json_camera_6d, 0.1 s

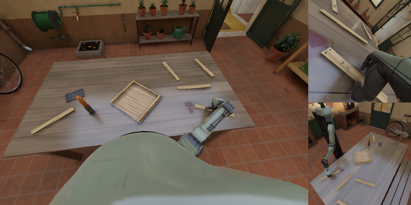R 478 59 949, 14 57 81, 28 -81 51, 27, tips 22 24 129, 22 88 130, 8 53 89, -13 49 80. Base. Head -12 57. Camera 836, 0 -55 -84
{"arm": {"position": [0.478, 0.059, 0.949], "rotation": [-0.948, -0.160, 0.273, 0.285, -0.809, 0.514], "gripper": 0.027, "thumb": [0.022, 0.024, 0.129], "index": [0.022, 0.088, 0.130], "middle": [0.008, 0.053, 0.089], "ring": [-0.013, 0.049, 0.080]}, "base": [0.000, 0.000, 0.000], "head": [-0.216, 0.990]}

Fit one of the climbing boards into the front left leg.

{"arm": {"position": [0.478, 0.064, 0.957], "rotation": [-0.948, -0.161, 0.275, 0.286, -0.809, 0.513], "gripper": 0.027, "thumb": [0.022, 0.024, 0.129], "index": [0.022, 0.088, 0.131], "middle": [0.008, 0.052, 0.089], "ring": [-0.013, 0.049, 0.080]}, "base": [0.000, 0.000, 0.000], "head": [-0.216, 0.990]}
